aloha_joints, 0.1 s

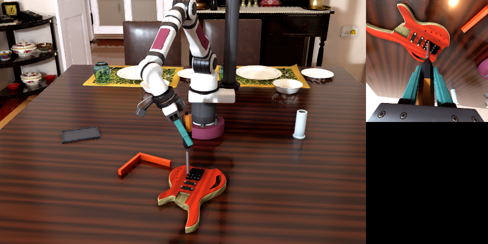R joints 20 35 90 -1 84 -155, 397 -45 927, -8 43 -90, -98 -17 1, 27. Camera 1430 4 1467, -90 -6 -42, -6 100 -1
[0.345, 0.606, 1.570, -0.011, 1.468, -2.705, 0.34]

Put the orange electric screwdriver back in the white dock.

[0.346, 0.594, 1.565, -0.021, 1.488, -2.706, 0.22]
